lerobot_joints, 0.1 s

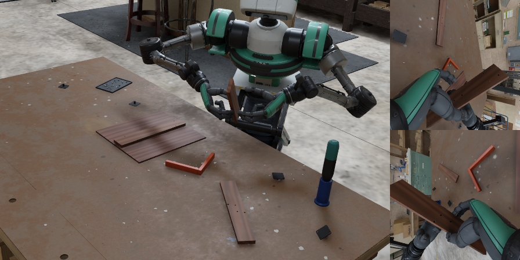R joints 77 58 -65 114 93 -33 111, 554 -16 938, 0 100 1, 71 1 -70, 43, tips 16 19 124, 23 77 125, 6 77 124, -10 43 56, -22 41 51. L joints 59 45 -36 108 87 -52 106, 582 34 969, 0 -100 2, -71 1 70, 76, tips 15 -1 124, 23 -92 126, 6 -92 125, -10 -40 66, -21 -39 60. Torso joints 141. Base. Camera 2202 349 1714, -85 -26 -47, -32 95 5
{"right_j1.pos": 76.6, "right_j2.pos": 57.7, "right_j3.pos": -64.6, "right_j4.pos": 114.4, "right_j5.pos": 92.7, "right_j6.pos": -32.6, "right_j7.pos": 110.8, "right_grip.pos": 45, "right_thumb_x.pos": 15.7, "right_thumb_y.pos": 18.8, "right_thumb_z.pos": 124.3, "right_index_x.pos": 23.0, "right_index_y.pos": 77.4, "right_index_z.pos": 125.4, "right_middle_x.pos": 6.3, "right_middle_y.pos": 77.1, "right_middle_z.pos": 124.4, "right_ring_x.pos": -10.2, "right_ring_y.pos": 42.9, "right_ring_z.pos": 55.8, "right_little_x.pos": -21.8, "right_little_y.pos": 41.3, "right_little_z.pos": 51.0, "left_j1.pos": 59.4, "left_j2.pos": 45.0, "left_j3.pos": -35.9, "left_j4.pos": 108.3, "left_j5.pos": 87.0, "left_j6.pos": -52.0, "left_j7.pos": 105.9, "left_grip.pos": 79, "left_thumb_x.pos": 15.3, "left_thumb_y.pos": -1.3, "left_thumb_z.pos": 124.3, "left_index_x.pos": 23.4, "left_index_y.pos": -91.8, "left_index_z.pos": 125.5, "left_middle_x.pos": 5.9, "left_middle_y.pos": -92.2, "left_middle_z.pos": 125.3, "left_ring_x.pos": -9.5, "left_ring_y.pos": -40.2, "left_ring_z.pos": 66.1, "left_little_x.pos": -21.4, "left_little_y.pos": -39.4, "left_little_z.pos": 59.8, "t1.pos": 140.6, "forward.pos": 0.0, "left.pos": 0.0, "turn_left.pos": 0.0}

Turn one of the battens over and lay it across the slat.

{"right_j1.pos": 76.5, "right_j2.pos": 57.6, "right_j3.pos": -64.7, "right_j4.pos": 114.4, "right_j5.pos": 92.6, "right_j6.pos": -32.6, "right_j7.pos": 110.8, "right_grip.pos": 30, "right_thumb_x.pos": 18.1, "right_thumb_y.pos": 52.8, "right_thumb_z.pos": 113.3, "right_index_x.pos": 21.8, "right_index_y.pos": 60.0, "right_index_z.pos": 121.5, "right_middle_x.pos": 5.9, "right_middle_y.pos": 60.0, "right_middle_z.pos": 119.2, "right_ring_x.pos": -10.6, "right_ring_y.pos": 42.5, "right_ring_z.pos": 55.9, "right_little_x.pos": -21.3, "right_little_y.pos": 40.6, "right_little_z.pos": 51.4, "left_j1.pos": 59.3, "left_j2.pos": 42.3, "left_j3.pos": -37.6, "left_j4.pos": 108.3, "left_j5.pos": 83.9, "left_j6.pos": -50.0, "left_j7.pos": 107.9, "left_grip.pos": 79, "left_thumb_x.pos": 15.3, "left_thumb_y.pos": -1.9, "left_thumb_z.pos": 124.3, "left_index_x.pos": 23.4, "left_index_y.pos": -91.3, "left_index_z.pos": 125.6, "left_middle_x.pos": 5.9, "left_middle_y.pos": -92.4, "left_middle_z.pos": 125.3, "left_ring_x.pos": -9.6, "left_ring_y.pos": -40.6, "left_ring_z.pos": 65.2, "left_little_x.pos": -21.2, "left_little_y.pos": -39.4, "left_little_z.pos": 59.9, "t1.pos": 140.7, "forward.pos": 0.0, "left.pos": 0.0, "turn_left.pos": 0.0}
